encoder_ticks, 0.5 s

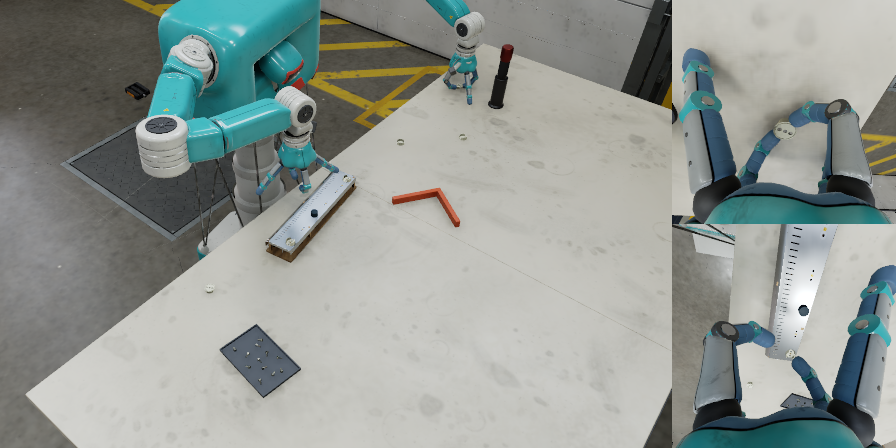R joints 71 79 -65 134 -87 85 -73, 340 -282 139, 0 0 -100, 81 -59 0, 30, tips 0 -22 111, 95 0 110, 0 22 111, -96 0 108. L joints 54 79 -71 85 -90 68 -120, 455 503 3, 0 0 -100, -74 -67 0, 18, tips 0 16 110, 89 0 115, 0 -15 110, -88 0 115. Torso joints 379. Base. Camera 953 -1206 1091, -35 63 -70, 87 49 0
2857,2949,1311,3571,1054,3013,1213,30,0,-22,111,95,0,110,0,22,111,-96,0,108,2667,2947,1246,3021,1028,2820,685,18,0,16,110,89,0,115,0,-15,110,-88,0,115,379,0,0,2048

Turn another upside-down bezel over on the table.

2857,2949,1311,3571,1053,3013,1213,29,0,-21,111,96,0,109,0,22,111,-96,0,108,2685,2920,1255,2913,1054,2848,656,3,0,11,107,80,0,120,0,-8,106,-79,0,120,379,0,0,2048
